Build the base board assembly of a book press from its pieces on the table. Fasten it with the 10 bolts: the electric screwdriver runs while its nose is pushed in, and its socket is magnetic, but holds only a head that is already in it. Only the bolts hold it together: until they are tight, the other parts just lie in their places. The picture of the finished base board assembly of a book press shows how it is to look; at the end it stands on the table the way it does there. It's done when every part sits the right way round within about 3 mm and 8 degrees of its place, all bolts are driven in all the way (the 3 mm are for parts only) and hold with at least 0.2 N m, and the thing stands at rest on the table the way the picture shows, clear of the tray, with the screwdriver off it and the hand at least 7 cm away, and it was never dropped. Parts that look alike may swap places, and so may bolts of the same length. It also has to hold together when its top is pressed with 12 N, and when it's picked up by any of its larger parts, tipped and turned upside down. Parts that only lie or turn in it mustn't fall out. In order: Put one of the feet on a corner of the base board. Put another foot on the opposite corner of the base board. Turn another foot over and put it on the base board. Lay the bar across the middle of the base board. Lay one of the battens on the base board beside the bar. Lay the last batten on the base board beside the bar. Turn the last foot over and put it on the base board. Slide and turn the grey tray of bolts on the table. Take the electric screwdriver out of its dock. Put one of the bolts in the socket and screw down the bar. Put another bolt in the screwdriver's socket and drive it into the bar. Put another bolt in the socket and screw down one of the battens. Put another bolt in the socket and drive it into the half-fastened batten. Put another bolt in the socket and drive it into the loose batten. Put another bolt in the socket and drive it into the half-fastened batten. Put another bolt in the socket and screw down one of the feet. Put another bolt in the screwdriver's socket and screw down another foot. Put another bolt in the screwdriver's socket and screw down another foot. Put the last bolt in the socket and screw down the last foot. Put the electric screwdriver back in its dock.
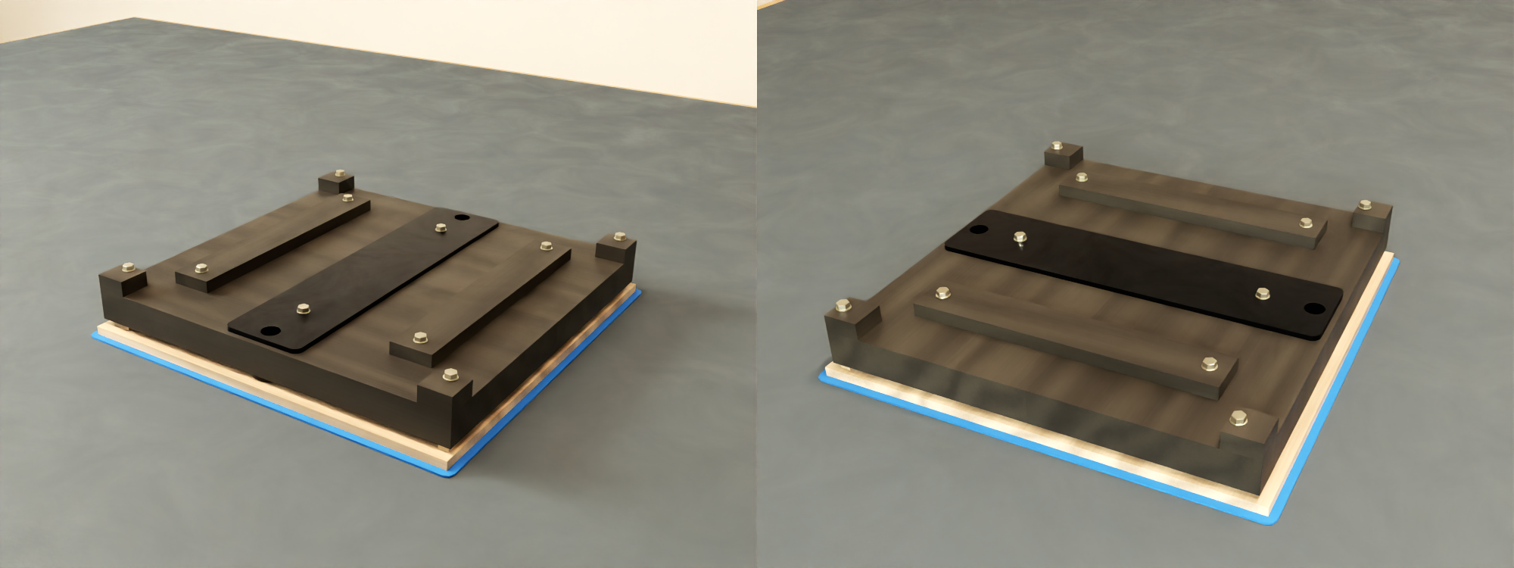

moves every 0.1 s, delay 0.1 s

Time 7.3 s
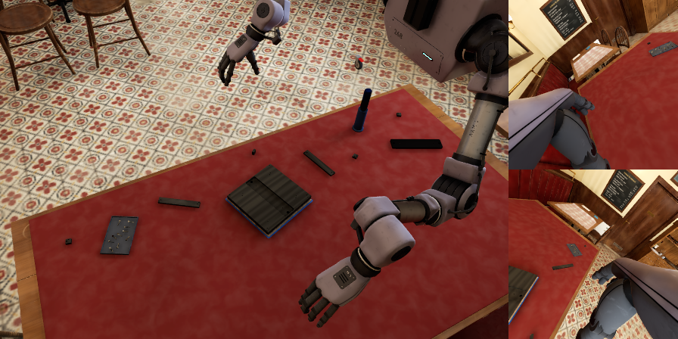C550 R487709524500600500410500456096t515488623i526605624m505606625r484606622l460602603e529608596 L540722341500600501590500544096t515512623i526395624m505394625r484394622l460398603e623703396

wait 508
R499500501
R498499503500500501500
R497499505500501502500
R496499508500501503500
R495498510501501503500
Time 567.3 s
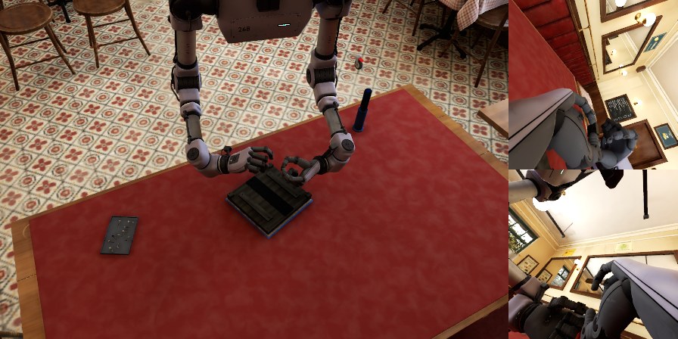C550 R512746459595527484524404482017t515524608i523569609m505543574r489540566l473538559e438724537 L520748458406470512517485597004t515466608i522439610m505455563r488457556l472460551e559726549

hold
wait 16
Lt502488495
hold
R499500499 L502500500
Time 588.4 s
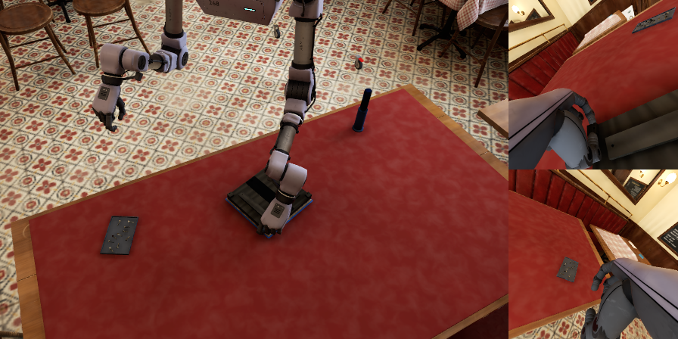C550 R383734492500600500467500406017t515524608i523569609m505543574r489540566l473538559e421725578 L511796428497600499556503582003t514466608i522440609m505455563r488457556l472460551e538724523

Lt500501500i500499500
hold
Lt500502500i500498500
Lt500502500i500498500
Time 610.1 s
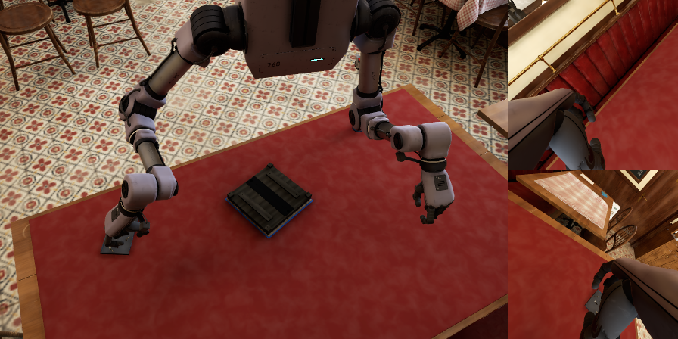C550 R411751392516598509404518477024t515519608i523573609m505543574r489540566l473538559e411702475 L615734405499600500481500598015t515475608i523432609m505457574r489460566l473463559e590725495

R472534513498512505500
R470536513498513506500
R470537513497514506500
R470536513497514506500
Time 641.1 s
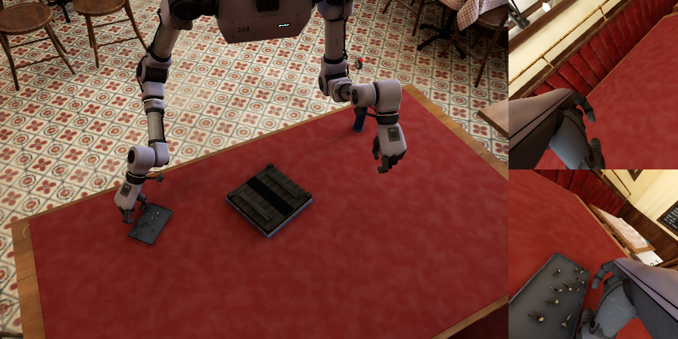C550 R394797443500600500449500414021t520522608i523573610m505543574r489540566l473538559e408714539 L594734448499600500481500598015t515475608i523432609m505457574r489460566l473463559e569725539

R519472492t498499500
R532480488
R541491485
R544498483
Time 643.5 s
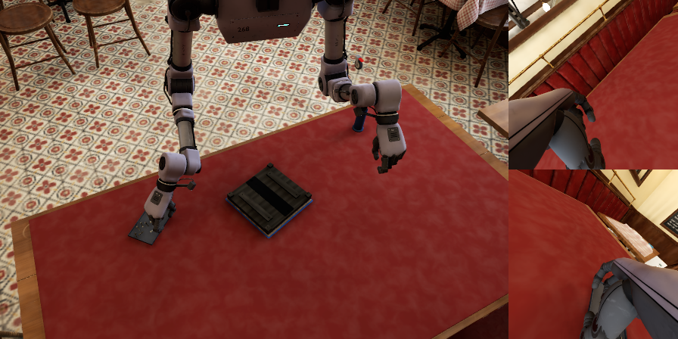C550 R422793433500600499449500414024t515520608i523573610m505543574r489540566l473538559e433724533 L594734448499600500481500598015t515475608i523432609m505457574r489460566l473463559e569725539

R500514500
R500517500
R500516500
R498512500
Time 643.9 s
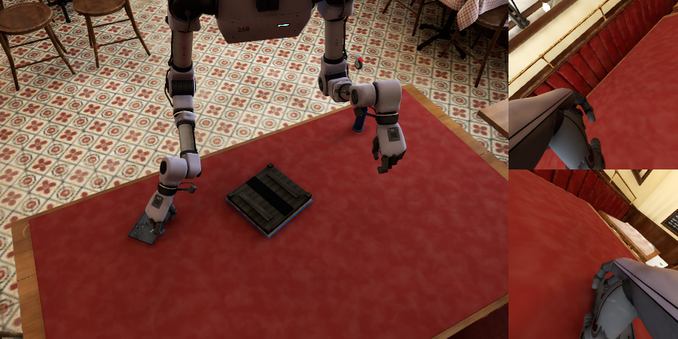C550 R422799433500600500449500414024t515520608i523573610m505543574r489540566l473538559e434724531 L594734448499600500481500598015t515475608i523432609m505457574r489460566l473463559e569725539

R496507501
R493504502
R490501502500501500500
R487500502500505500500
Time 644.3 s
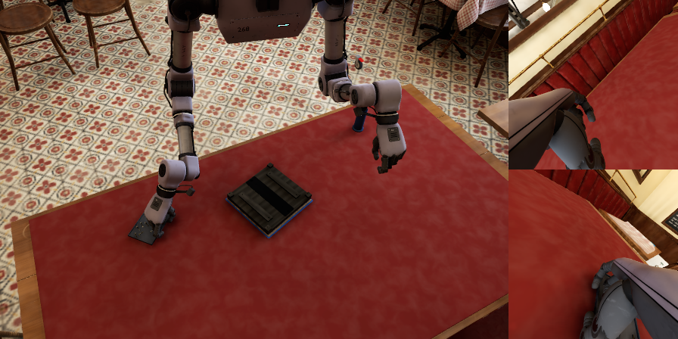C550 R420802433500600500449500414024t515520608i523573610m505543574r489540566l473538559e433724530 L594734448499600500481500598015t515475608i523432609m505457574r489460566l473463559e569725539

R483500503500509500500
R477500506500513501500
R472500508501515501500
R469501511501517500500i500502500
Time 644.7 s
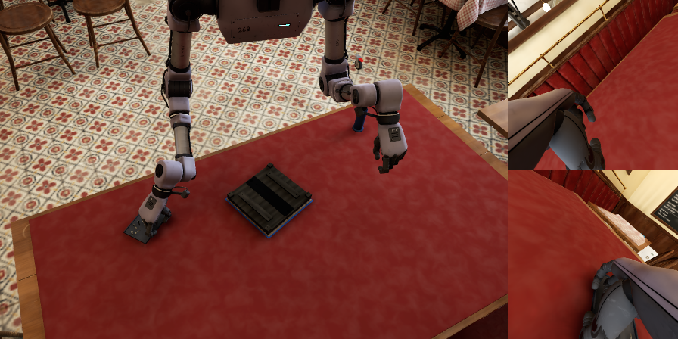C550 R415802433501600499439499421024t516519608i523572610m505543574r489540566l473538559e430724529 L595734448499600500481500598015t515475608i523432609m505457574r489460566l473463559e569725539

R468502514501519500500
R469502516501519501500
R473502517501517501500t498500501
R478502516501514501500i500502501
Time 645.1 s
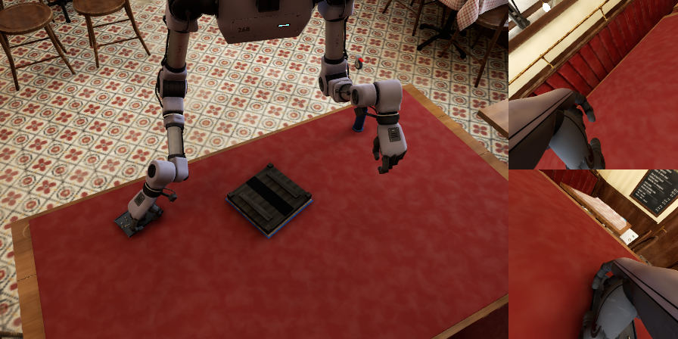C550 R403802437501600498420500440024t517519608i523573609m505543574r489540566l473538559e426723529 L594734448499600500481500598015t515475608i523432609m505457574r489460566l473463559e569725539

R481502515502511501500
hold
R493502508501503501500t497500500
Ri500501501
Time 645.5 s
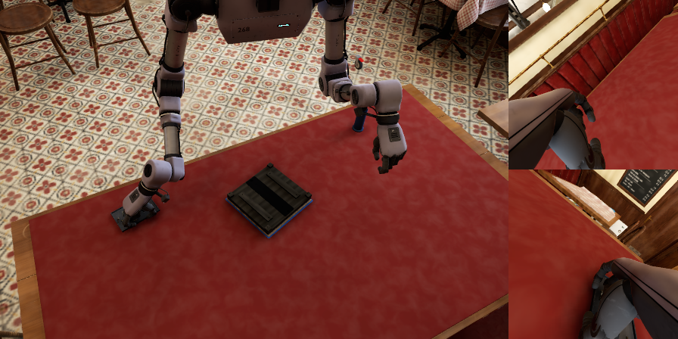C550 R399802439501600499413500450024t517519609i523574609m505543574r489540566l473538559e424722529 L594734448499600500481500598015t515475608i523432609m505457574r489460566l473463559e569725539

hold
hold
Rt496501500
hold
hold
hold
Rt496501499
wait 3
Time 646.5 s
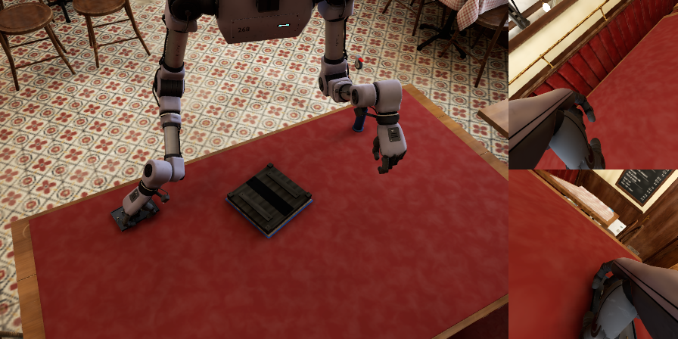C550 R398802440500600498413499451024t516519608i523574610m505543574r489540566l473538559e424722529 L594734448499600500481500598015t515475608i523432609m505457574r489460566l473463559e569725539

hold
hold
Rt495501499
hold
Rt495502500
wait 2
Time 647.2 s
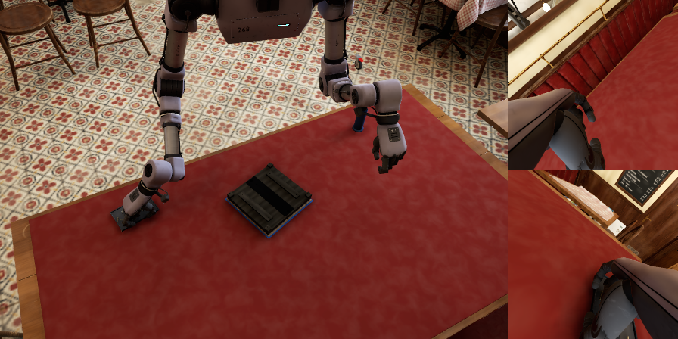C550 R398802440500600498413499452024t515519608i523574610m505543574r489540566l473538559e424722529 L594734448499600500481500598015t515475608i523432609m505457574r489460566l473463559e569725539

hold
hold
hold
hold
hold
hold
hold
Ri500500499
Rt496501500
hold
R497502505
Ri500500501
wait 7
Ri500499500
hold
hold
hold
hold
hold
hold
Rt496502500
Ri500501500
hold
hold
hold
hold
Rt496502499
hold
Rt497502499
hold
Rt497503499
hold
hold
hold
hold
hold
Rt497504499
R498499504
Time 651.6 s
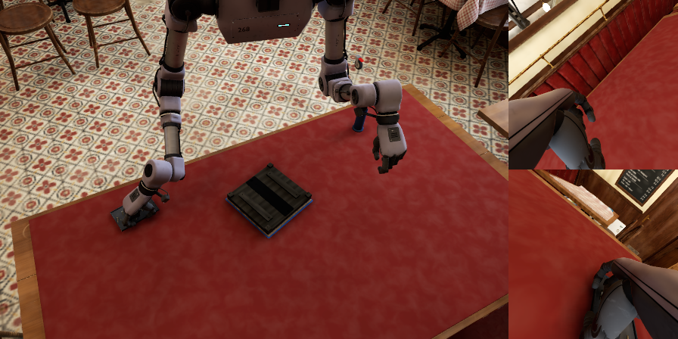C550 R398802440500600498413499452024t516520608i523574609m505543574r489540566l473538559e424722529 L594734448499600500481500598015t515475608i523432609m505457574r489460566l473463559e569725539

R501494503
R503488501i500499500
R503483498t501498501
R503476497500499500500t502496501
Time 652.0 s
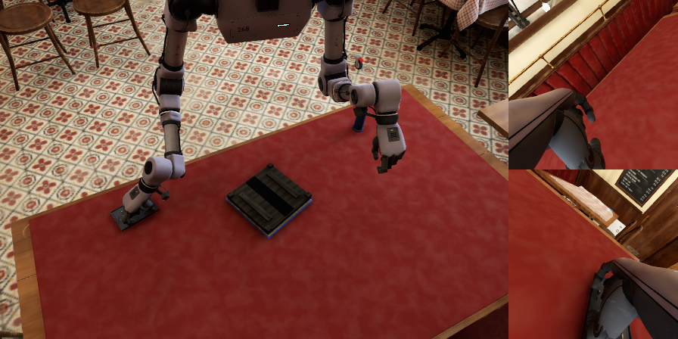C550 R399798441500600499413500451020t513523607i523574610m505543574r489540566l473538559e424722530 L594734448499600500481500598015t515475608i523432609m505457574r489460566l473463559e569725539

R503467498500498500500t502496501
R508461497500494500500
R518461493501487500500
R528462489501482500500
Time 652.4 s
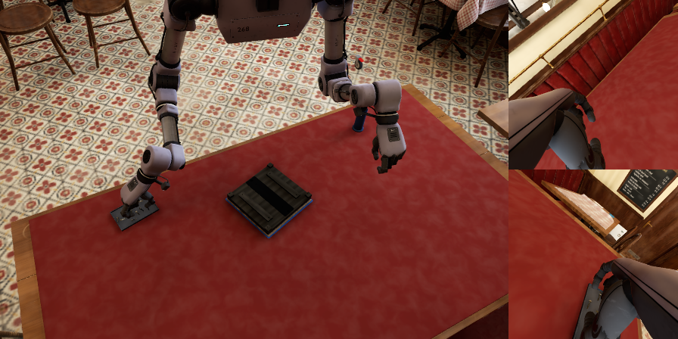C550 R402783439500600499416499445024t515519608i523573610m505543574r489540566l473538559e420720534 L594734448499600500481500598015t515475608i523432609m505457574r489460566l473463559e569725539

R533466488500479499500
R535467488500477499500
R535466488500476500500
R535467486500476500500
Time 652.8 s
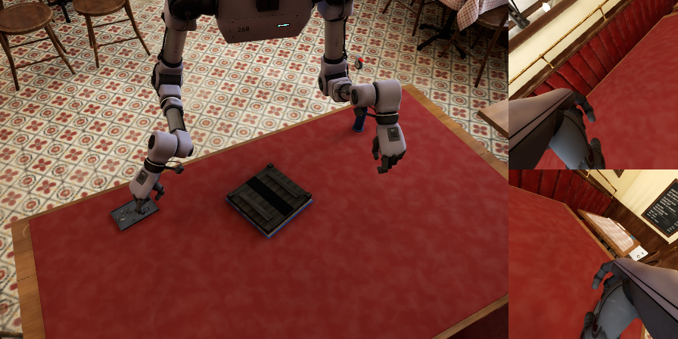C550 R414770435500600499435500424024t515519608i523573610m505543574r489540566l473538559e422721535 L594734448499600500481500598015t515475608i523432609m505457574r489460566l473463559e569725539

R535467486500476499500
R534467487500476499500
R534467487500476500500
R535467487500476500500
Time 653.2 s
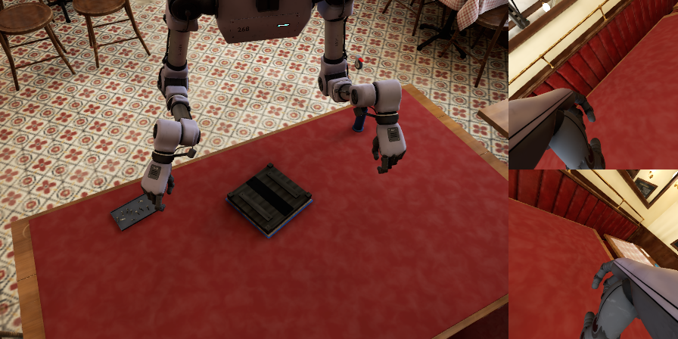C550 R431753428500600499470499405024t515519608i523573610m505543574r489540566l473538559e427723532 L594734448499600500481500598015t515475608i523432609m505457574r489460566l473463559e569725539

R535468487501476499500
R533470488501477499500
R530472488500479500500
R524478491500484500500
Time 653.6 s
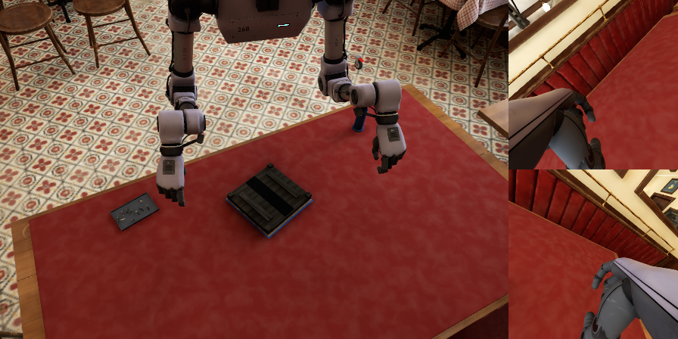C550 R446740423500600499504499400024t515519608i523573610m505543574r489540566l473538559e436725522 L594734448499600500481500598015t515475608i523432609m505457574r489460566l473463559e569725539

R517484494501489499500
R509492497501494499500
hold
R501500500
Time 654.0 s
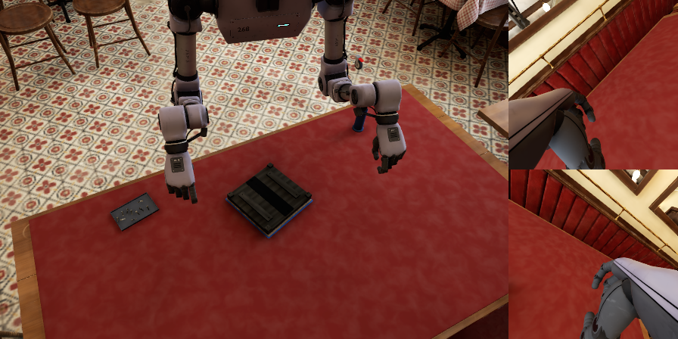C550 R452734421500600500519500402024t515519608i523573610m505543574r489540566l473538559e441725514 L594734448499600500481500598015t515475608i523432609m505457574r489460566l473463559e569725539

R500500500500500500500
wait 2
B497501502
B488502509
B475504519
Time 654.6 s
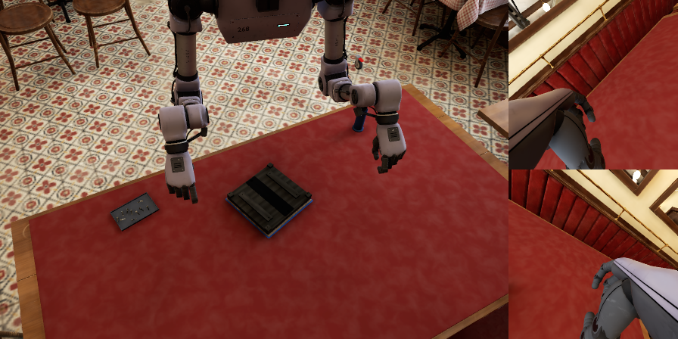C550 R453734421500600500519500402024t515519608i523573610m505543574r489540566l473538559e441725514 L594734449499600500481500598015t515475608i523432609m505457574r489460566l473463559e569725539

B461507528
B451509535
B444509541
B441509543
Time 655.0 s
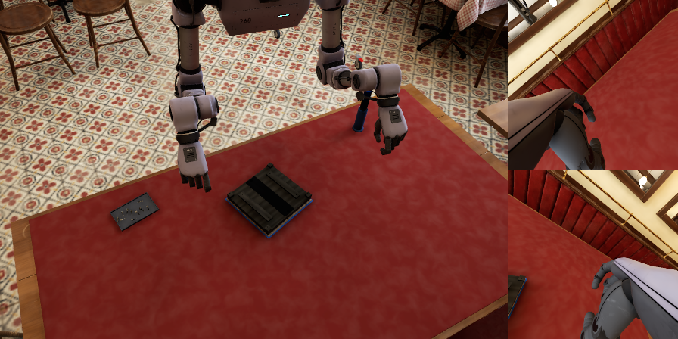C550 R462734433500600500527500404024t515519608i523573610m505543574r489540566l473538559e443725525 L601734472499600500473500596015t515475608i523432609m505457574r489460566l473463559e569725560

B441509543
B446509539
B455508533
B466506525
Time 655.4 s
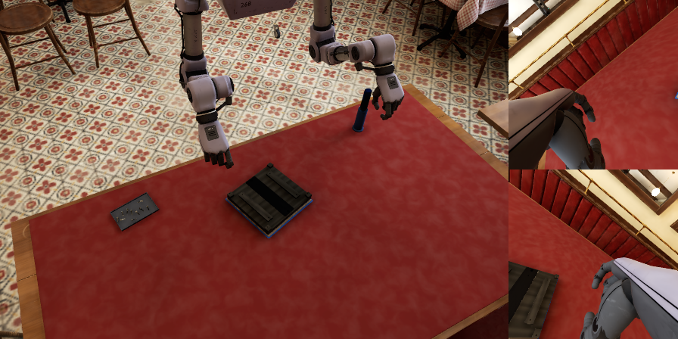C550 R474734455500600500539500408024t515519608i523573610m505543574r489540566l473538559e445725543 L607734511499600500461499592015t515475608i523432609m505457574r489460566l473463559e565725594

B480503515
hold
hold
hold
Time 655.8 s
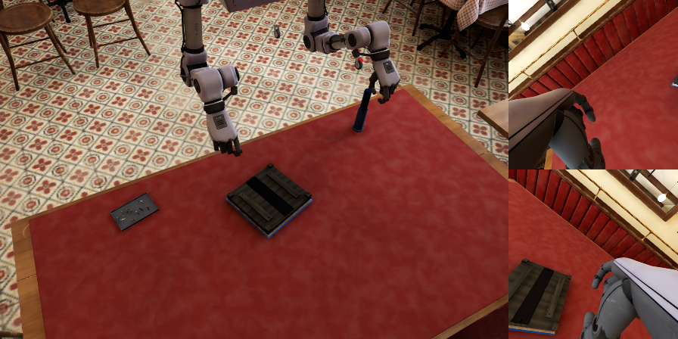C550 R479734464500600500544500410024t515519608i523573610m505543574r489540566l473538559e444725550 L608734527499600500456500590015t515475608i523432609m505457574r489460566l473463559e561725608

hold
hold
hold
hold
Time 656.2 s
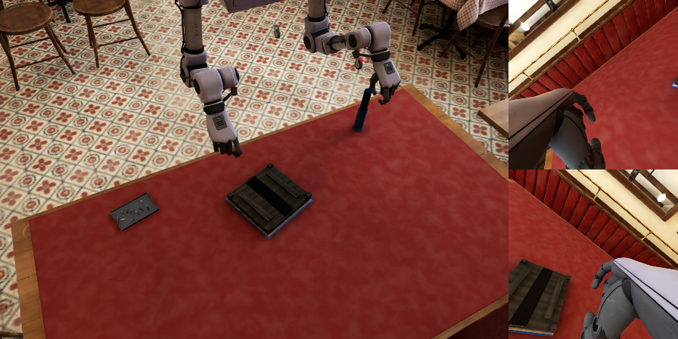C550 R479734463500600500543500410024t515519608i523573610m505543574r489540566l473538559e444725550 L609734526499600500456500590015t515475608i523432609m505457574r489460566l473463559e561725607

hold
hold
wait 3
R500505500e500505500 L500505500e500505500
R500513500e500513500 L500513500e500513500
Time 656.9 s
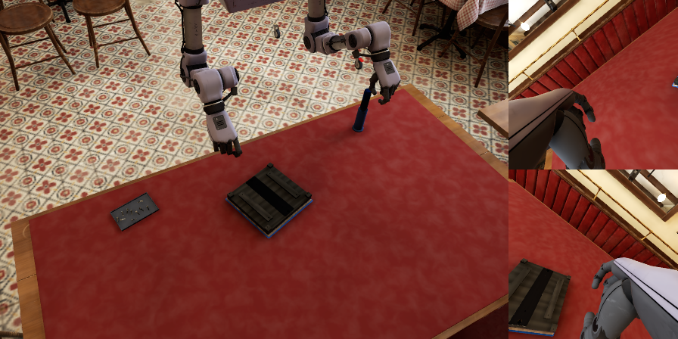C550 R479734463500600500543500410024t515519608i523573610m505543574r489540566l473538559e444725550 L609734526499600500456500590015t515475608i523432609m505457574r489460566l473463559e561725607

R500519500e500520500 L500519500e500520500
R500520500e500522499 L500520500e500522500
R500518500e500519499 L500518500e500519500
R500512500 L500512500
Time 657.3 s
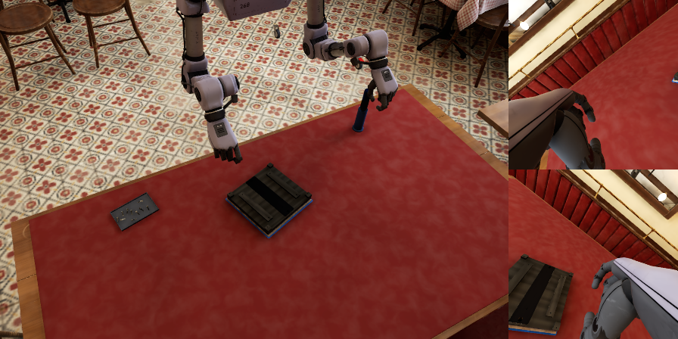C550 R479743463500600500543500410024t515519608i523573610m505543574r489540566l473538559e444733550 L609743526499600500456500590015t515475608i523432609m505457574r489460566l473463559e561733607

hold
hold
hold
hold
hold
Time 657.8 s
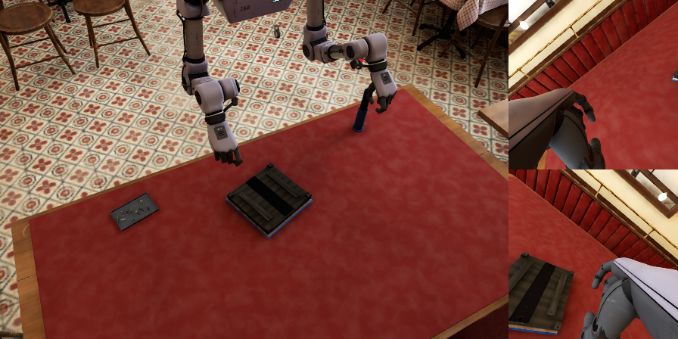C550 R479744463500600500543500410024t515519608i523573610m505543574r489540566l473538559e444735550 L609745526499600500456500590015t515475608i523432609m505457574r489460566l473463559e561735607

hold
Lt500500501i500499501
Lt500504506i500494508m500500507r500500502
Lt499515514i501482515m500492527r501503517l501502509
Lt500525515i502470513m500466545r499483545l500496532
Lt500529508i502475506m500445540r497451552l494468547
Lt501520501i502483499m500453520r495436533l488441533
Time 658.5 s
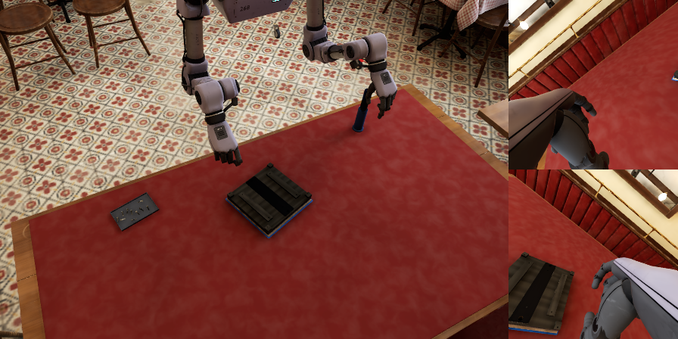C550 R479745463500600500543500410024t515519608i523573610m505543574r489540566l473538559e444735550 L609745526499600500456500590046t515490622i524411625m505447605r489461589l474465574e561735607

Lm500471504r496459510l488444509
Lt500505499m500487500r498482499
Li500499500r499491498l497488495
hold
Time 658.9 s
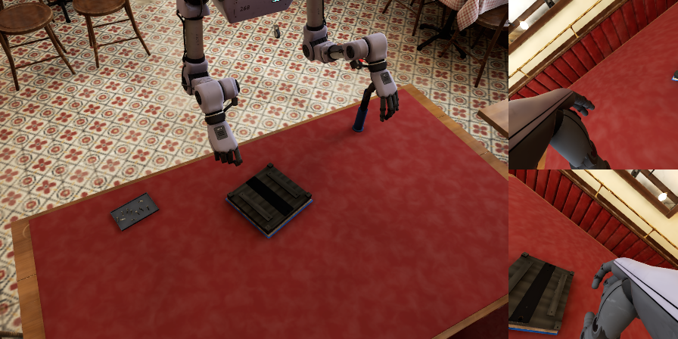C550 R479745463500600500543500410024t515519608i523573610m505543574r489540566l473538559e444735550 L609745526499600500456500590096t515512623i526394624m505395626r484400623l461401605e561735607

hold
L501500499499500499500
L503500497498499498500
L504500494496498498500
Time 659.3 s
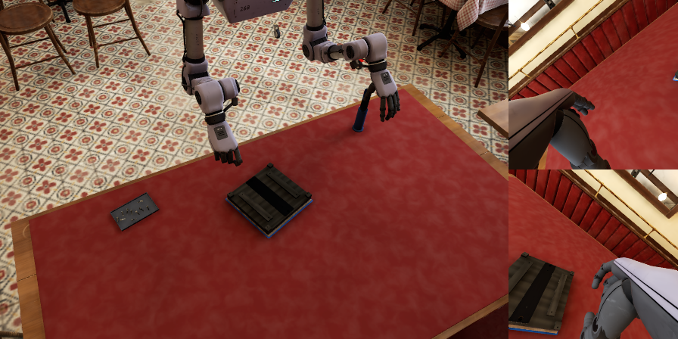C550 R479745463500600500543500410024t515519608i523573610m505543574r489540566l473538559e444735550 L609745525500600499456500590096t515512623i526394624m505394626r484394621l460398603e561735607

L506499491494497496500
L509499490493496494500
L510498488492496493500
L511496486490496492500
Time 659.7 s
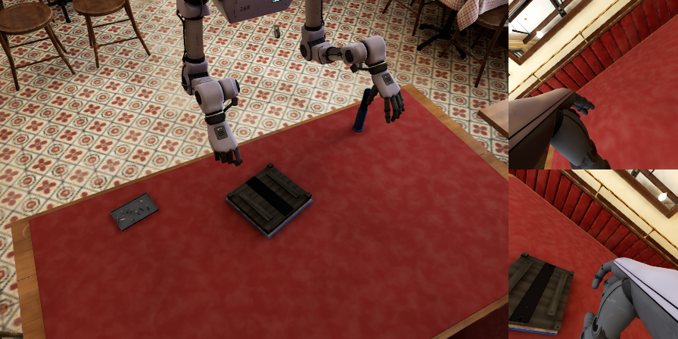C550 R479745463500600500543500410024t515519608i523573610m505543574r489540566l473538559e444735550 L613744521507599490452512587096t515512623i526394624m505394626r484394621l460398603e559735607

L513495485488495490500
L513493485487496488500
L511491485487497486500
L509488484486497485500
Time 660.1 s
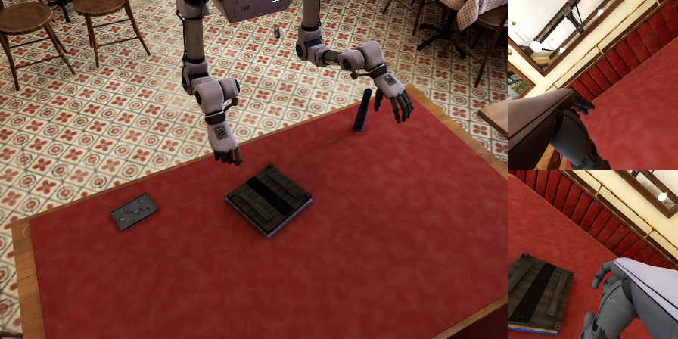C550 R479745463500600500543500410024t515519608i523573610m505543574r489540566l473538559e444735550 L619741514523594474451534580096t515512623i526394624m505394626r484394621l460398603e554736607

L506486484486498483500
L503484484486500482500
L499482485486503481500
L495479486487505478500
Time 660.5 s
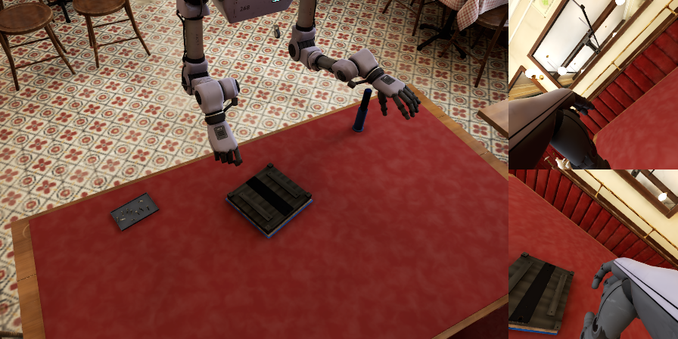C550 R479745463500600500543500410024t515519608i523573610m505543574r489540566l473538559e444735550 L622734506545578457462561569096t515512623i526394624m505394626r484394621l460398603e547736606

L491477487488508475500
L488476488490511472500e502503508
L488477491492514470500
L487478495495518466500
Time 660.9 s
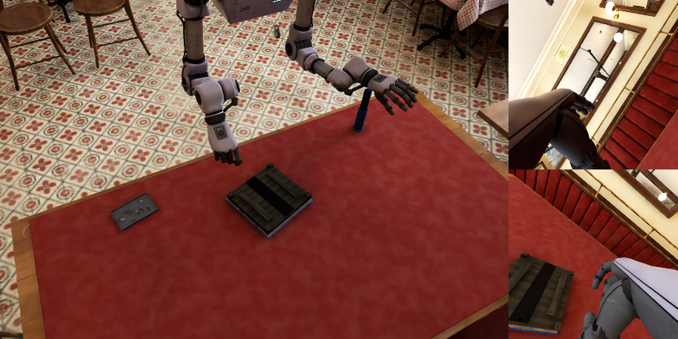C550 R479745463500600500543500410024t515519608i523573610m505543574r489540566l473538559e444735550 L618723500563548439498580561096t515512623i526394624m505394626r484394621l460398603e544736608

L487481499499521462500
L487487503502523461500
L488493507503524461500
L489500511505523465500
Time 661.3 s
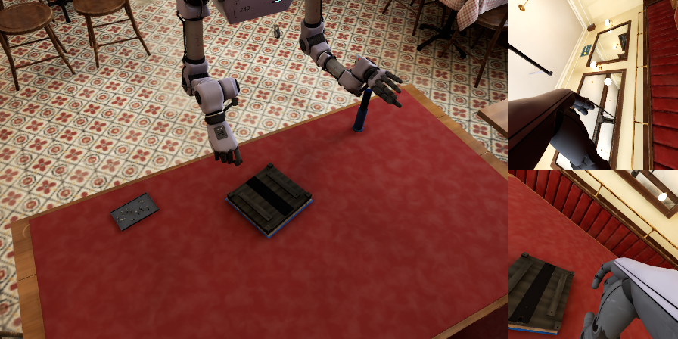C550 R479745463500600500543500410024t515519608i523573610m505543574r489540566l473538559e444736550 L612714500558512419557564551096t515512623i526394624m505394626r484394621l460398603e559736618

L489506515507523467500
L491510517508523471500
L493512519508522474500
L496513520508521477500
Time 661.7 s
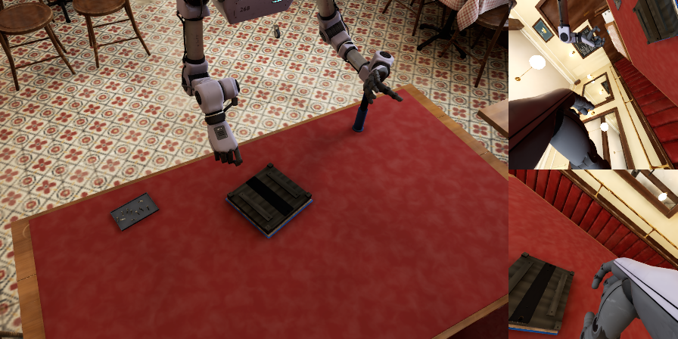C550 R479745463500600500543500410024t515519608i523573610m505543574r489540566l473538559e444736550 L606717506530500405593523529096t515512623i526394624m505394626r484394621l460398603e580729628

L498514521508519481500
L500513521508516484500
L501511520508514486500
L502509517507512489500
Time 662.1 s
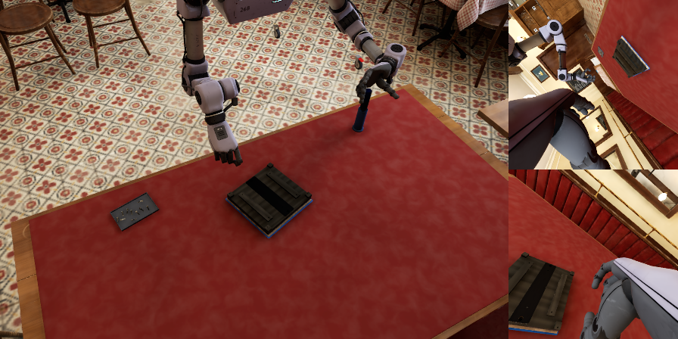C550 R479745463500600500543500410024t515519608i523573610m505543574r489540566l473538559e444736550 L604723515505506400600494504096t515512623i526394624m505394626r484394621l460398603e594720634

L503507513505509492500
L502505509504506495500
L501503505502503497500
hold
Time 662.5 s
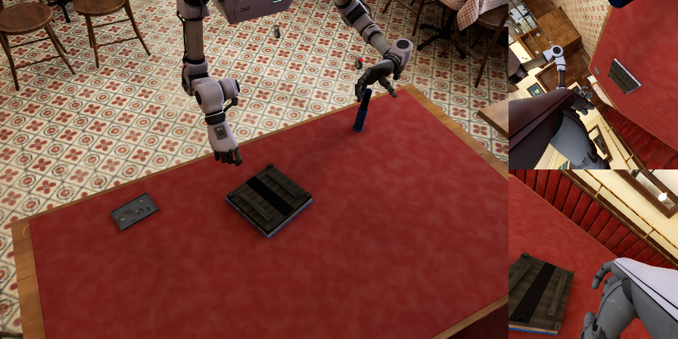C550 R479745463500600500543500410024t515519608i523573610m505543574r489540566l473538559e444736550 L604726520494513401598484492096t515512623i526394624m505394626r484394621l460398603e601714636

hold
L500499500
hold
hold
hold
